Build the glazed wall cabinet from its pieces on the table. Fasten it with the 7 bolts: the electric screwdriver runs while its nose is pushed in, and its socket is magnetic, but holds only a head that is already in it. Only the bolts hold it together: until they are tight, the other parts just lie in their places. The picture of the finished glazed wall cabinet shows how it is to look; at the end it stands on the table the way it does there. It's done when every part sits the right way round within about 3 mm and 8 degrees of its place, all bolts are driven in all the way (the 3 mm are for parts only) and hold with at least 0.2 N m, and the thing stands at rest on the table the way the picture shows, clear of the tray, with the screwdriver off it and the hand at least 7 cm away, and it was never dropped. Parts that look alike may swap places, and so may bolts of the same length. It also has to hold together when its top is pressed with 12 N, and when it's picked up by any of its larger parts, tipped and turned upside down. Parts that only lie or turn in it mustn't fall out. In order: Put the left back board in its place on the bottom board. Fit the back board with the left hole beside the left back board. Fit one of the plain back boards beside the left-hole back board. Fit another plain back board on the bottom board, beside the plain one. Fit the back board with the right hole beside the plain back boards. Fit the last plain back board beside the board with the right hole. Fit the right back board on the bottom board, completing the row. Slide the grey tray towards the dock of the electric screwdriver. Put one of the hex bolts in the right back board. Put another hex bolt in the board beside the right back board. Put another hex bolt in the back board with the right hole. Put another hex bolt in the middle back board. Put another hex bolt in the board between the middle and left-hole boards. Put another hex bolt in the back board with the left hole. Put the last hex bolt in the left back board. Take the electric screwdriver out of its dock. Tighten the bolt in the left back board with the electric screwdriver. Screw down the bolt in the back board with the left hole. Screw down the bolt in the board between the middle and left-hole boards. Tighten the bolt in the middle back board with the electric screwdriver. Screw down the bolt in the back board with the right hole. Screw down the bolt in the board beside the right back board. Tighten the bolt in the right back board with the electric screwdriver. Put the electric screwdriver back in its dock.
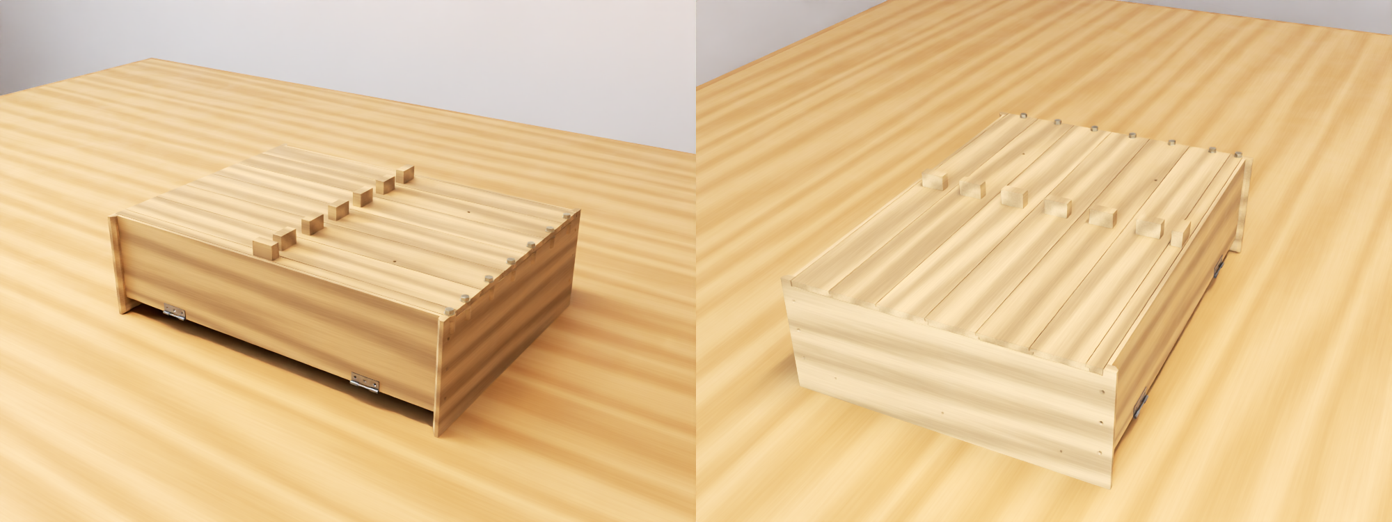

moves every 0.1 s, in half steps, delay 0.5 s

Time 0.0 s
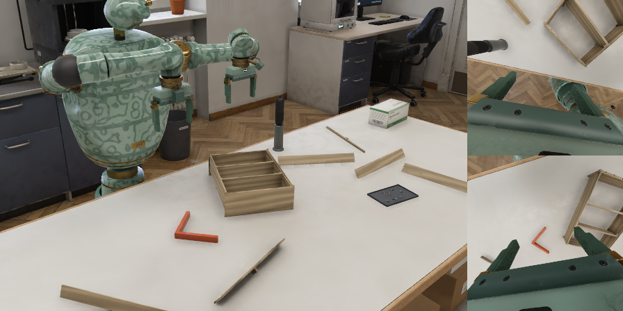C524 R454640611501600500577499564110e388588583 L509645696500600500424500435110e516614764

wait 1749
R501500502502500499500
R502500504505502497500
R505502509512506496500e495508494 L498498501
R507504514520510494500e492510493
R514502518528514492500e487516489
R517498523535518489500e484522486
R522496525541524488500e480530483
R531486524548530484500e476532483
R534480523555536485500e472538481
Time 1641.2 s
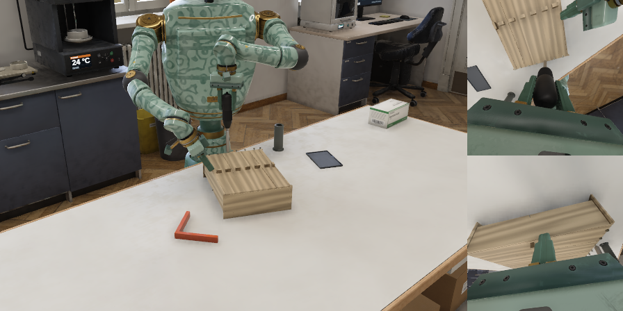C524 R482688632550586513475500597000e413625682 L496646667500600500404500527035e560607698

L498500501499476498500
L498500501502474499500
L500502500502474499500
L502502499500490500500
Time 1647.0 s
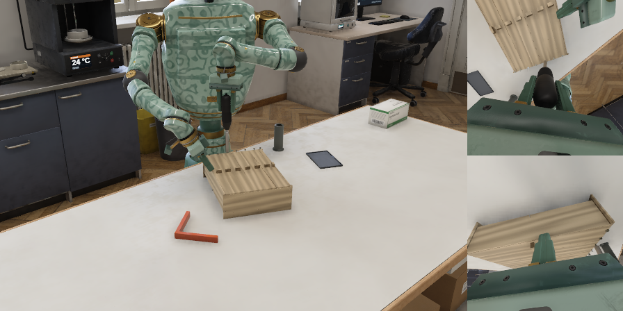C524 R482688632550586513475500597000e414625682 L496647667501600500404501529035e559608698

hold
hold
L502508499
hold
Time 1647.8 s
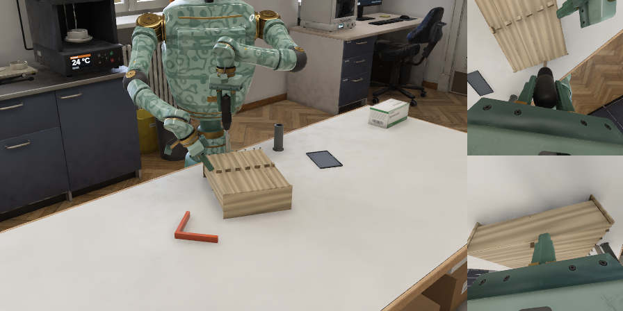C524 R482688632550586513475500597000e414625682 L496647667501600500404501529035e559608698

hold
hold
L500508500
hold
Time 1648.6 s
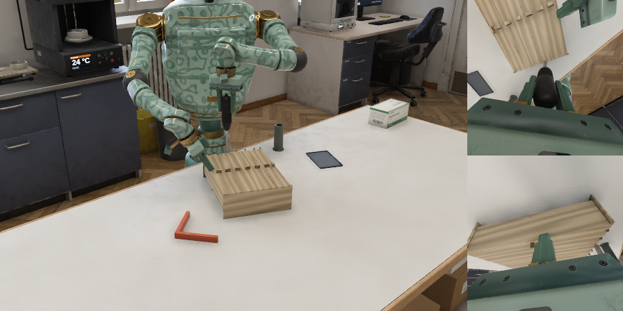C524 R482688632550586513475500597000e414625682 L496647667500600500404500529035e559608699

hold
L501508502
hold
hold
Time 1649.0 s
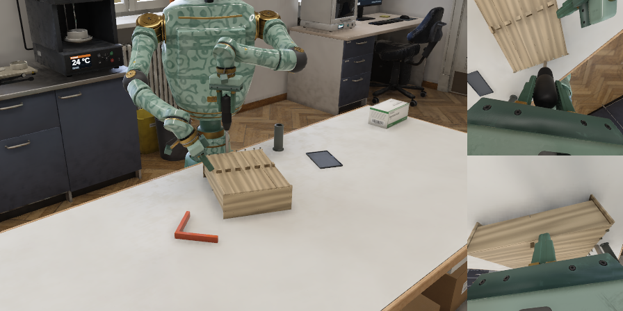C524 R482688632550586513475500597000e414625682 L496648667500600500404500529035e559608699

hold
hold
L500508500
hold
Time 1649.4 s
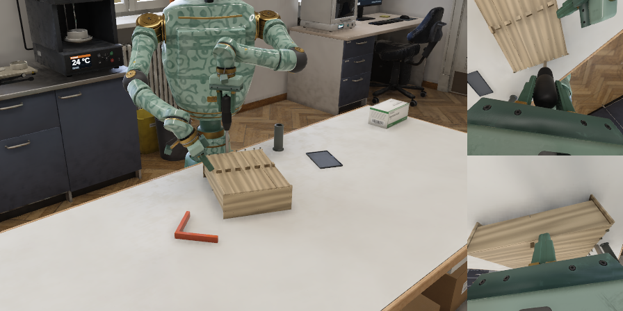C524 R482688632550586513475500597000e414625682 L496648667500600500404500529035e559609699

hold
L502508499
hold
L500508500
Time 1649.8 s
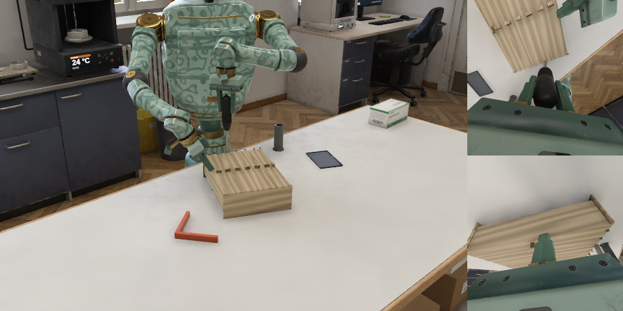C524 R482688632550586513475500597000e414625682 L496648667500600500404501529035e559609699

hold
hold
hold
hold
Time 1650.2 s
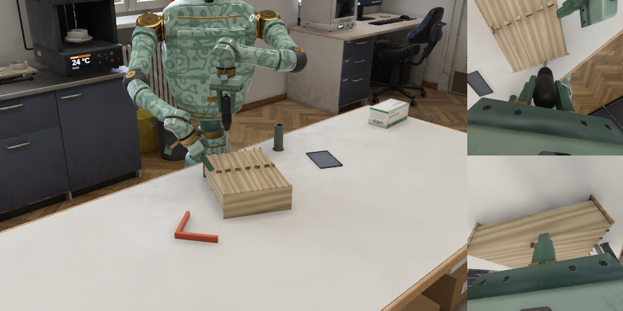C524 R482688632550586513475500597000e414625682 L496648667500600500404500529035e559609699

hold
L500508500
hold
L500508500500500500500
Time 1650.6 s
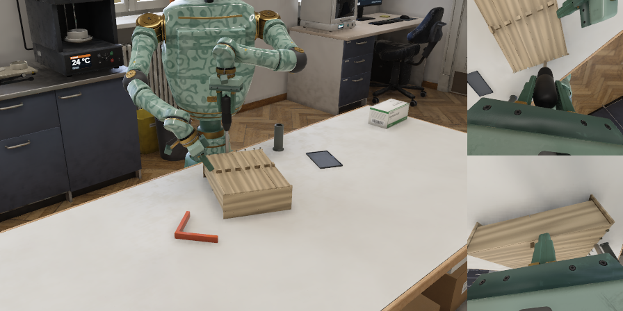C524 R482688632550586513475500597000e414625682 L496648667501600500404501529035e559609699

hold
hold
hold
hold
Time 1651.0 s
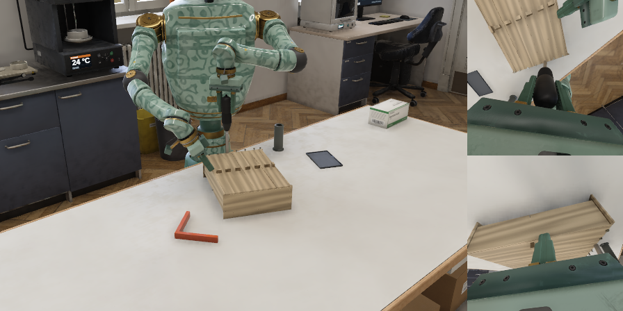C524 R482688632550586513475500597000e414625682 L496648667501600500404501529035e559609699

hold
hold
hold
hold
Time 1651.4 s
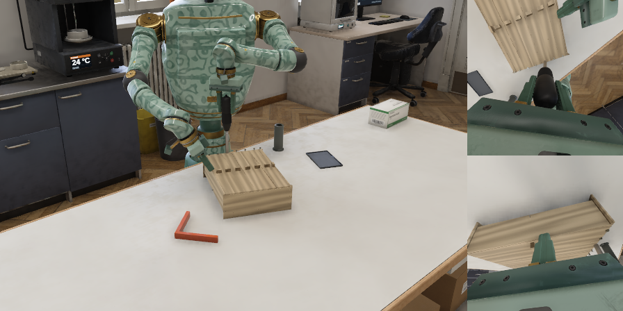C524 R482688632550586513475500597000e414625682 L496648667501600500404501529035e559609699

hold
hold
hold
hold
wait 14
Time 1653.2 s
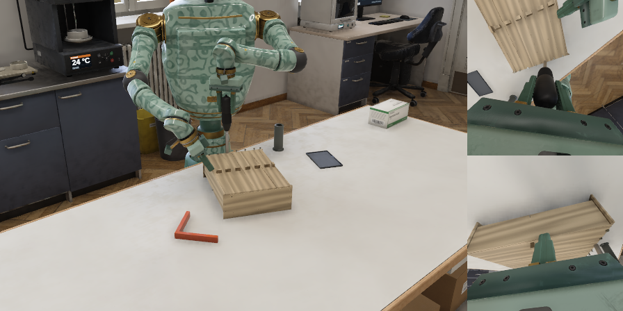C524 R482688632550586513475500597000e414625682 L496648667501600500404501529035e559609699

hold
hold
hold
hold
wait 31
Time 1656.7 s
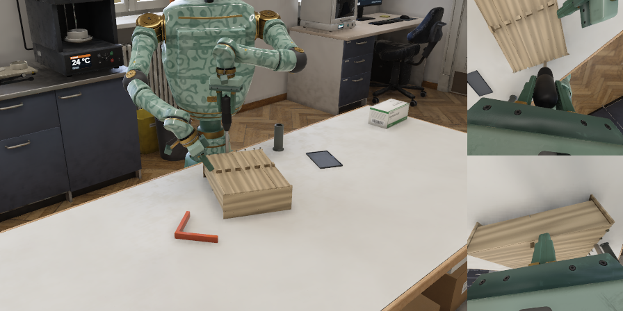C524 R482688632550586513475500597000e414625682 L496648667501600500404501529035e559609699

hold
hold
hold
hold
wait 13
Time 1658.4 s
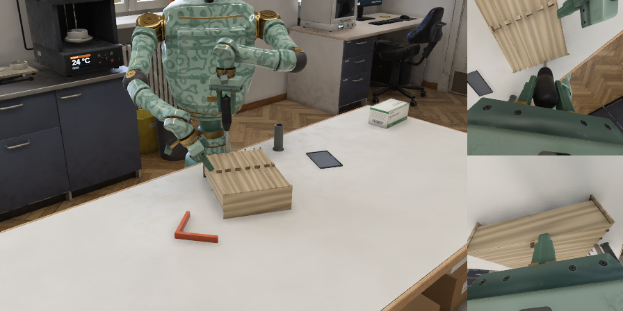C524 R483688632550586513475500597000e414625682 L496648667501600500404501529035e559609699

hold
hold
hold
hold
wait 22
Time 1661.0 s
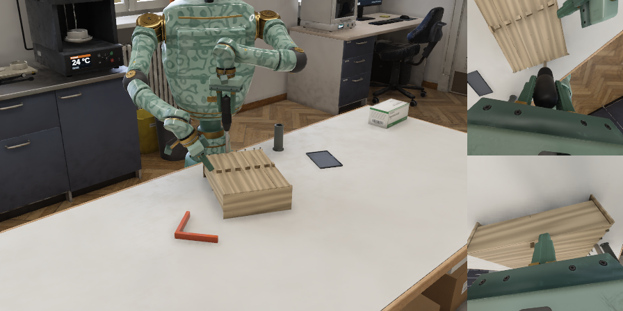C524 R483688632550586513475500597000e414625682 L496648667501600500404501529035e559609699

hold
hold
hold
hold
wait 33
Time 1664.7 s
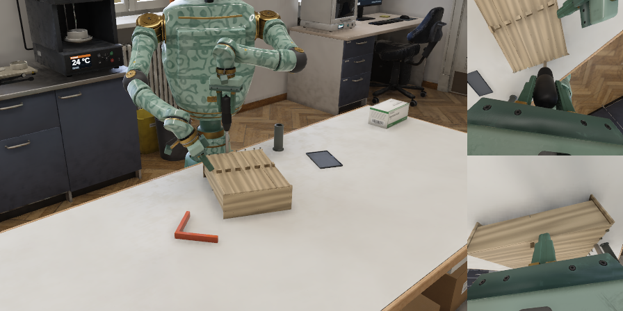C524 R483688632550586513475500597000e414625682 L496648667501600500404501529035e559609699

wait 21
L501506502
L501500502
L500494500
L500492500
L500486500
L502476499500498500500
L504472500500496500500
L509484504501488502500
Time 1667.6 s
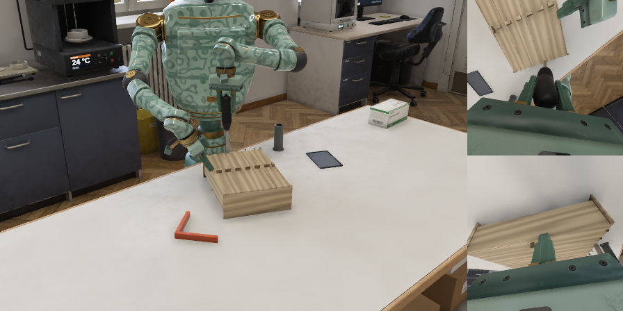C524 R483688632550586513475500597000e414625682 L496647667501600500404501529035e559608699

L514494506500480500500
L519500506500476500500e519500506
L518500504500476500500
L516500505500478500500
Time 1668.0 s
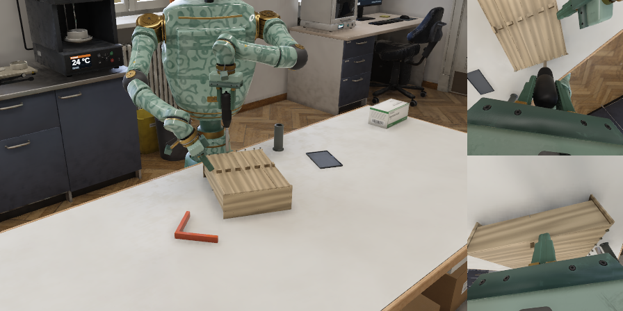C524 R483688632550586513475500597000e413625682 L496644667501600500404501528035e559606698

L511498503500484500500
L505498502
L503498501
L500498500500500500500
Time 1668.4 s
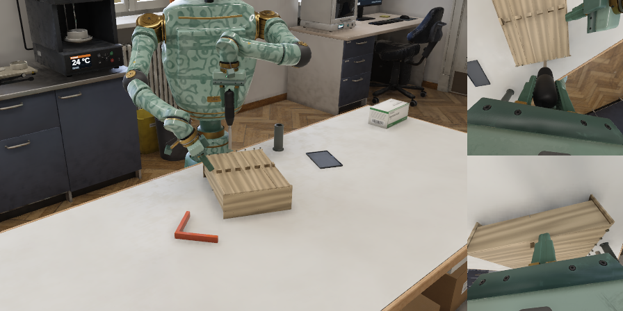C524 R483688632550586513475500597000e413625682 L499643668500600500401500514035e562603698

L500498500
hold
hold
hold
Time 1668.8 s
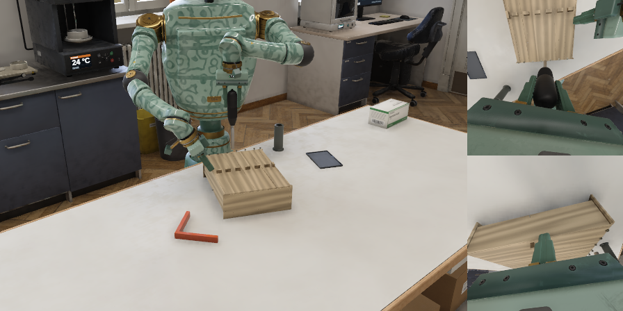C524 R483688632550586513475500597000e413625682 L501643669500600500400500504035e565603699

hold
hold
hold
hold
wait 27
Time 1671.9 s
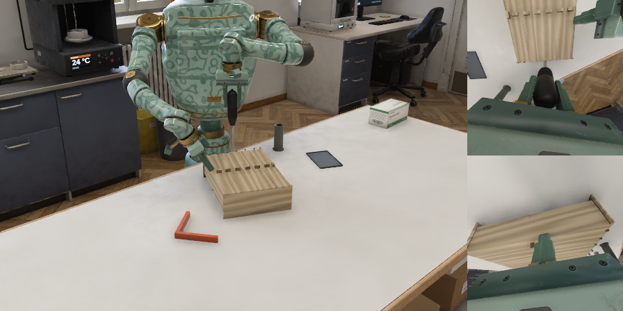C524 R483688632550586513475500597000e413625682 L501643669500600500400500504035e565603699

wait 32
L504498500
L510500502500504500500
L515502503500506500500
L515502503500508500500
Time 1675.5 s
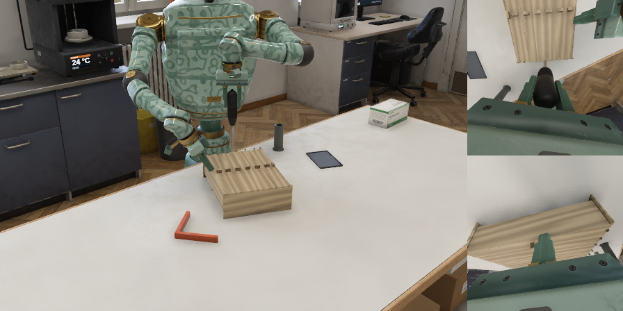C524 R483688632550586513475500597000e413625682 L501643669500600500400500504035e565603699

L511502503500508500500
L507502501500508500500
L504502500500506500500
L503502501500506500500
L501502502500506500500
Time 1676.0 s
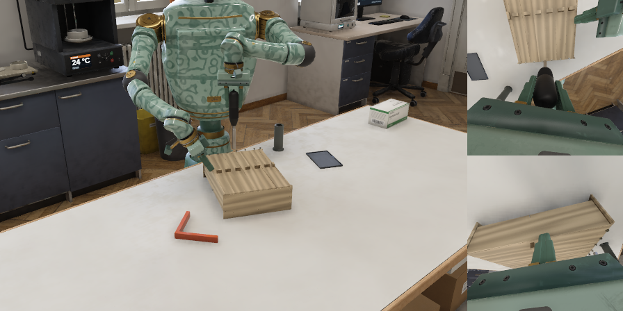C524 R483688632550586513475500597000e413625682 L503644669500600500400500507035e567604700

hold
L500500500
hold
L500500500500496500500
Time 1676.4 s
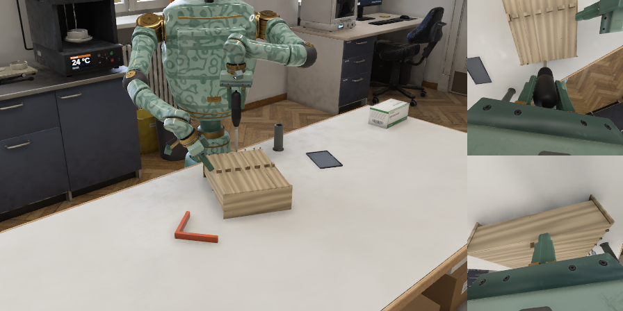C524 R483688632550586513475500597000e413625682 L504645670500600500401500512035e568605701

L501500502500488500500
L500500500500482500500
L499498498500482500500
hold
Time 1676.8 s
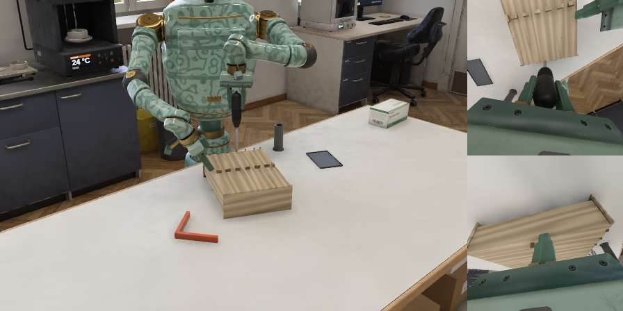C524 R483688632550586513475500597000e413625682 L505645670501600500401500515035e568605701

L500496500500508500500e497508499
L502496499500520500500
L502498499500526500500
L503498501500526500500
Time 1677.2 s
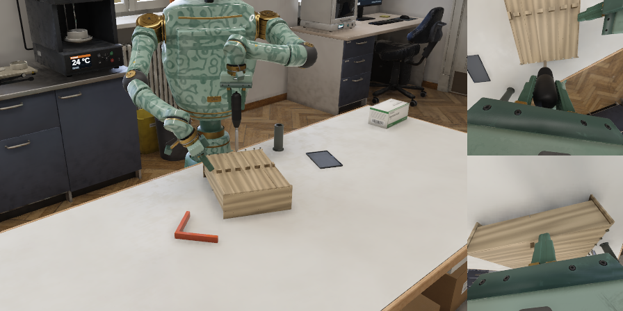C524 R483688632550586513475500597000e413625682 L504646670500600500400500507035e568605701

L501500502500526500500
L501498502
L501498502500498500500
L501500502500484500500
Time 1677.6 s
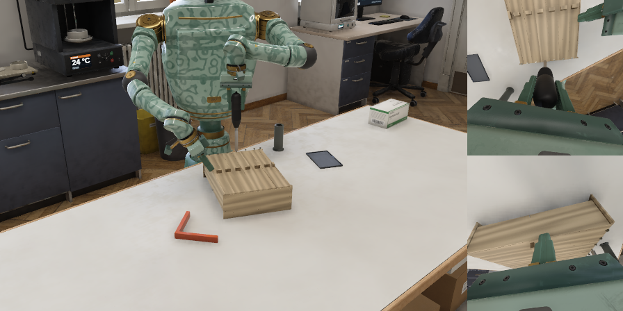C524 R483688632550586513475500597000e413625682 L505646669500600500401500512035e568606701

L498500501502476499500
L499500498502472499500
L500502500500474500500
L500502500500488500500e501506502
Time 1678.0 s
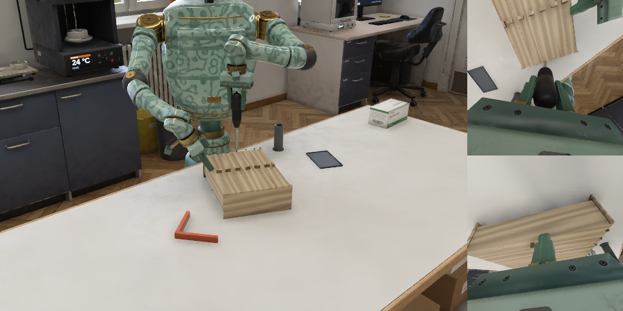C524 R483688632550586513475500597000e413625682 L505646670500600500403500526035e568607701

L500502500500512500500
L500500500500528500500
L499500503500532500500
L498498501
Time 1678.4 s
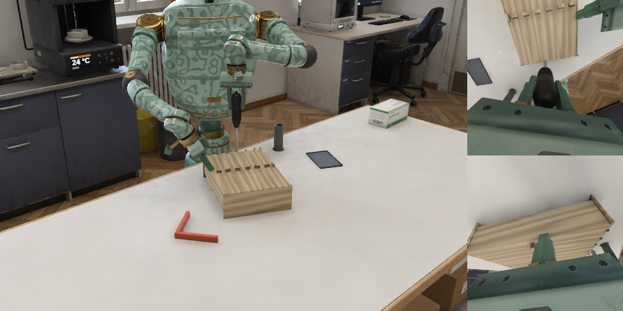C524 R483688632550586513475500597000e413625682 L505646670501600500401501511035e568605701

L497498499500494500500
L498500496501482502500
L500500496501488502500
hold
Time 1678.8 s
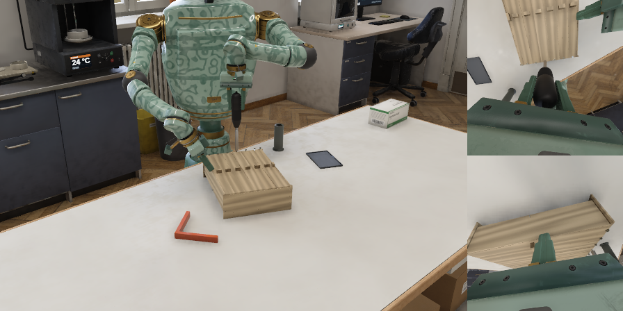C524 R483688632550586513475500597000e413625682 L505646670500600500402501518035e568606701

L504500498
hold
L504500503
L502498504
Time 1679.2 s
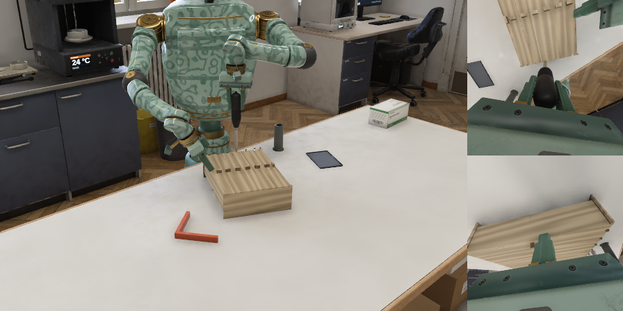C524 R483688632550586513475500597000e413625682 L504646670501600500401501516035e568606701

L500498504
L497498504
L496498502
L497498499
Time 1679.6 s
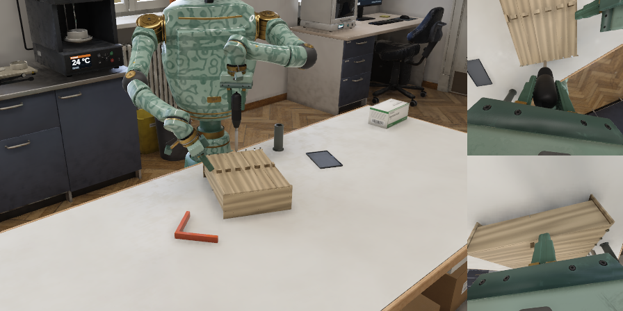C524 R483688632550586513475500597000e413625682 L505646669500600500401500515035e568606701

L498500496
L501500497
L502500499
L502500499
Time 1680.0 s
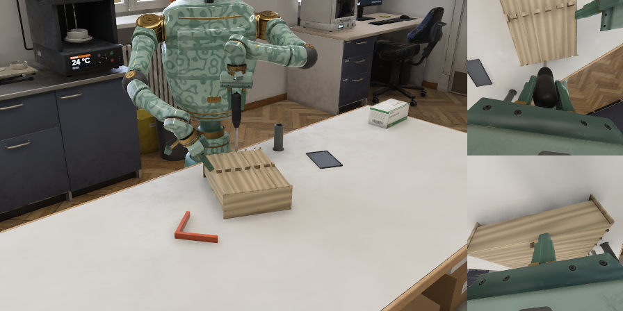C524 R483688632550586513475500597000e413625682 L504646670500600499401500515035e568606701

hold
hold
hold
L498500501
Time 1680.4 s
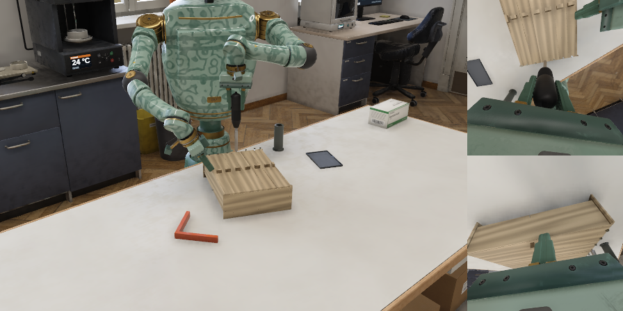C524 R483688632550586513475500597000e413625682 L504646669500600500401500515035e568606701

hold
hold
L500500500500500500500
hold
hold
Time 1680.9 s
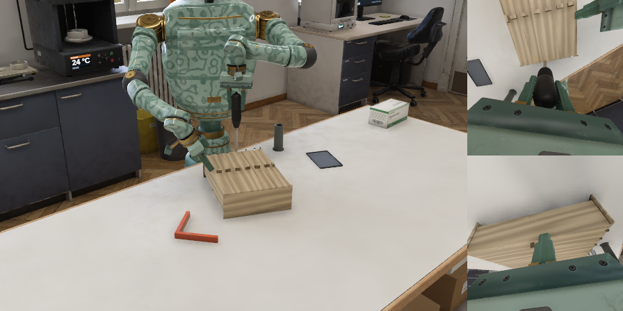C524 R483688632550586513475500597000e413625682 L504646669500600500401500515035e568606701

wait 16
L500502500
L500506500
L500512500
L500512500
L500510500
L500510500
Le498518505
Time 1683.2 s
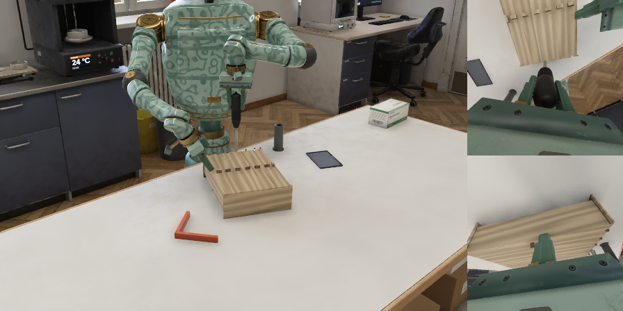C524 R483688632550586513475500597000e413625682 L504646669500600500401500515035e568606701

hold
hold
hold
hold
